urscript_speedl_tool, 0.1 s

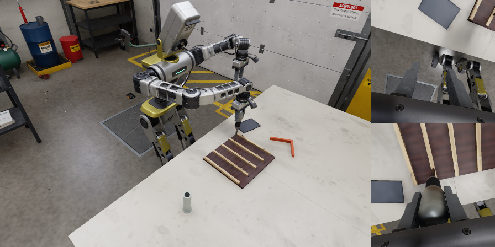R 299 804 1034, 1 100 -1, -73 0 -68, 36. L 324 691 1290, 1 100 0, -65 0 -76, 44. Base. Camera 1011, 0 63 77, 100 0 0

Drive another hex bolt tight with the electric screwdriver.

speedl(in_tool([0.001, -0.006, -0.019, 0.00, 0.00, 0.00]), a=5) # right
rq_move(196) # right
speedl(in_tool([0.000, 0.000, 0.000, 0.00, 0.00, 0.00]), a=5) # left
rq_move(153) # left
set_base([0.000, 0.000, 0.00])
